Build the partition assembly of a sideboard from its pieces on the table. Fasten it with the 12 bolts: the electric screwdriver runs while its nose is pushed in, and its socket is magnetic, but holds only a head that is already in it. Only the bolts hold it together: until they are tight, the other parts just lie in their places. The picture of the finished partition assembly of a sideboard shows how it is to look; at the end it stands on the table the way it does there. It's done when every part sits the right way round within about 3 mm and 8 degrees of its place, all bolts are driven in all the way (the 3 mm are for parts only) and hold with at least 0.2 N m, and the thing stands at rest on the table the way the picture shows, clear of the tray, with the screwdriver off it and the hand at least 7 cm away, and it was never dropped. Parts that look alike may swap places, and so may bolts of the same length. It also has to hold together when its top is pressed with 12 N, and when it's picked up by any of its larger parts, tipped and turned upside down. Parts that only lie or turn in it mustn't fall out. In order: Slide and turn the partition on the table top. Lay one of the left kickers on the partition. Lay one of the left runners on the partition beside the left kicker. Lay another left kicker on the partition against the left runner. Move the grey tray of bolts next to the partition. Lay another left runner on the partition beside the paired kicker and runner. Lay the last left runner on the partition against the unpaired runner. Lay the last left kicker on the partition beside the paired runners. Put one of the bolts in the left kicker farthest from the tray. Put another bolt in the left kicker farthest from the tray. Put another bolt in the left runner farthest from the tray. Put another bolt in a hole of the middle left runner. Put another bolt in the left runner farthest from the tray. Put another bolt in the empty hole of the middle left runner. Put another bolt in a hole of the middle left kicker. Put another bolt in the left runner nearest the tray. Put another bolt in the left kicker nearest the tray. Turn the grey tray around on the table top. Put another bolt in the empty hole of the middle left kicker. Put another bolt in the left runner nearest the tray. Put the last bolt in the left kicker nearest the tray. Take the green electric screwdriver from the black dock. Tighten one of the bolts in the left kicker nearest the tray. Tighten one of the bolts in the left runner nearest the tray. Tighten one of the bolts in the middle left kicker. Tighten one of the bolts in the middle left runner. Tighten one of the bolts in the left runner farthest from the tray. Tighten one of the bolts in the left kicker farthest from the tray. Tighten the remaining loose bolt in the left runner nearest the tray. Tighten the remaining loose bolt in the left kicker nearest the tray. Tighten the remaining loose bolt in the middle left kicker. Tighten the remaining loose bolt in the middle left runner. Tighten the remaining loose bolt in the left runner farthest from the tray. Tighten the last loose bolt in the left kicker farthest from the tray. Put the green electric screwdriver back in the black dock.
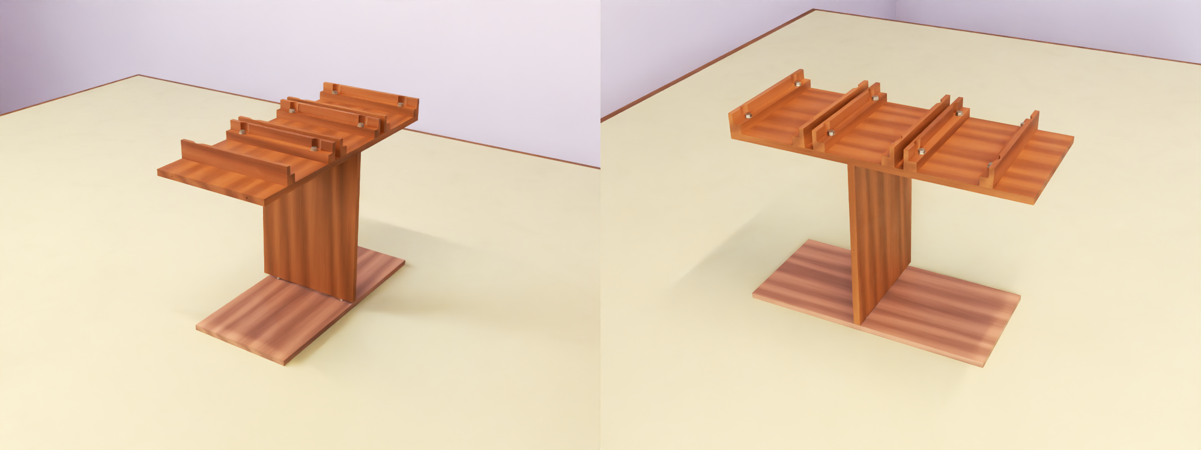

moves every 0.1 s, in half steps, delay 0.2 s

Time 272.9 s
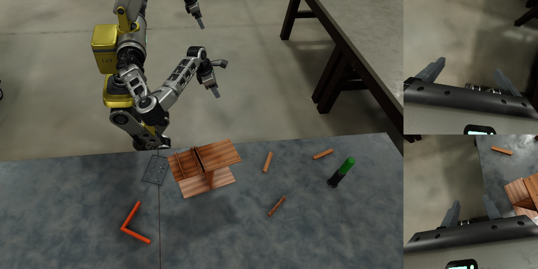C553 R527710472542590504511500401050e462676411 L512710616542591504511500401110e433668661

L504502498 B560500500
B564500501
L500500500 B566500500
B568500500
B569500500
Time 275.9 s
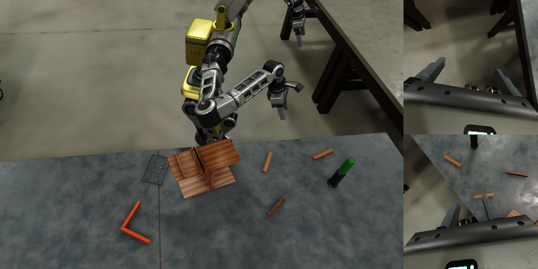C553 R590710438539590484462500408050e512682413 L645710571539591484461500408110e592660649

R491500495500502500500 L500500491500502500500 B500500419
B500500421
R503500501 L499500503 B500500424
R507500501 L502500508500498500500 B500500427
R510500502501498502500 L501500511 B500500431
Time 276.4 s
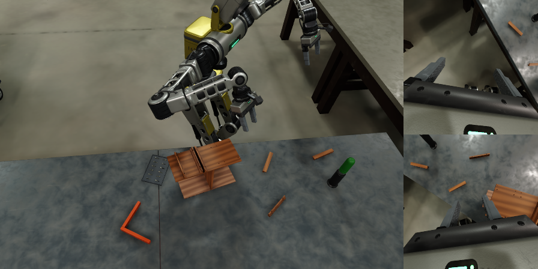C553 R552710422532590472434500425050e470683424 L647710530531591472434500425110e622659620

R514500502501496502500 L502500514500498500500 B500500436
R517500503500496500500 L504500518500496500500 B500500442
R521500503500496500500 L506500522500494500500 B500500449
R525500502500494500500 L509500524498494501500 B500500457
R529500500500494500500 L511500528498494501500 B500500466
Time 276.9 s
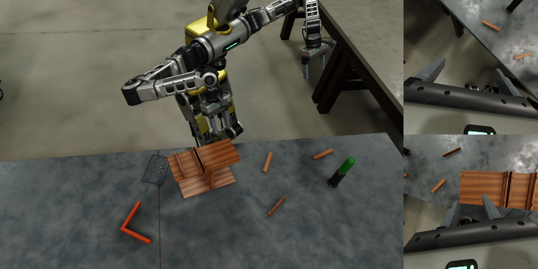C553 R525710418525591466419500441050e444682439 L641710504525591466419500441110e638660595

R533500500500492500500 L510500531500492500500 B500500475
R536500501500492500500 L511500532500492500500 B500500484
R536500501500492500500e523480483 L513502532500492500500 B500500493
R530500499498494501500 L511500528500492500500 B502500493
B505500484
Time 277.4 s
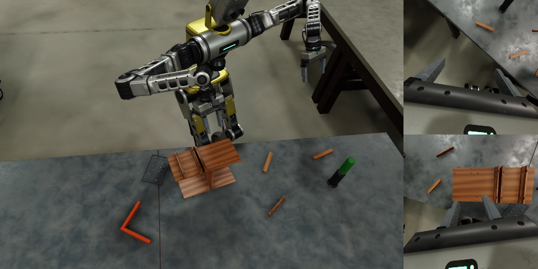C553 R520710418524591465417500444050e437679444 L640710500523591465417499444110e643665589

R489502501500502500500 L498502490502502499500 B510500471
R469500499502506499500 L488502470502508499500 B514499460
R459500502502508499500 L484500461500510500500 B517499449
R458500504500510500500 L482498462500510500500 B520499440
R464500508500510500500 L482500466500510500500 B523499433
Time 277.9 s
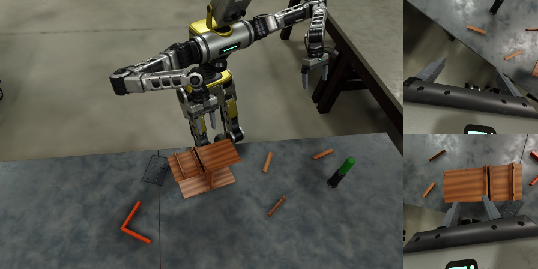C553 R509710415519591463412500453050e432678448 L637710483519591463412500453110e648665576

R470500507500508500500 L483500473500508500500 B525499428
R477502507500506500500 L484500481500506500500 B526498425
R483500506 L487500486 B526498424
R491500504 L492500493 B525498426
R498500501 L499500498 B524498429
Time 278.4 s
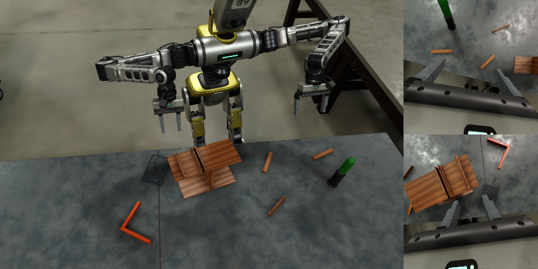C553 R474710415506591458401500486050e412681471 L617710437506591459401500486110e656661524

R505500497 L507500506 B522498434
R511500490500498500500 L511500510500498500500 B519499441
R518500487500494500500 L518498514500494500500 B516500451
R525498482500492500500 L525498517498492501500 B513500461
R529500478500492500500 L533500518498492501500 B510500472
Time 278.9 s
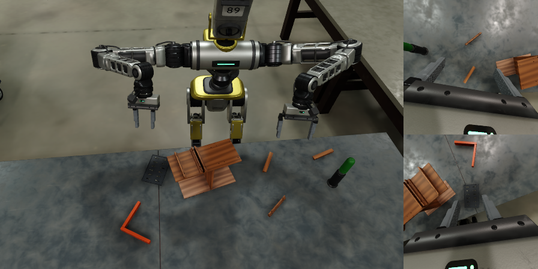C553 R450710420496591458400500510050e403681491 L594710407496591459400500510110e652661479

R530500475500492500500 L536500521500490500500e518514534 B505500485
R533500471500490500500 L538500524500490500500
R532498474500490500500 L535500523500492500500
R523498483498492501500 L526500514500494500500
R511500490 L512500507502496499500
